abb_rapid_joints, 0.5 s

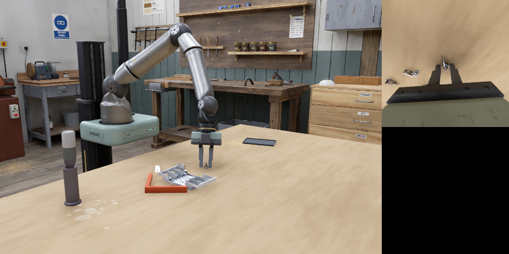R joints -31 49 -34 108 23 23 49, 564 -15 17, 14 -26 -96, 87 49 0, 23. Torso joints 485. Base. Camera 1278 -1001 430, -61 76 -22, 78 62 0
MoveAbsJ [-31.0,48.8,-33.8,108.2,22.9,23.3,48.8], vmax, fine, tool0;
g_MoveTo 22.7;
Set_torso [484.7];
Set_base [0.0,0.0,0.0];

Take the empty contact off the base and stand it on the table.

MoveAbsJ [-31.7,45.7,-35.2,108.6,21.4,25.9,48.1], vmax, fine, tool0;
g_MoveTo 45.7;
Set_base [0.0,-0.2,0.0];
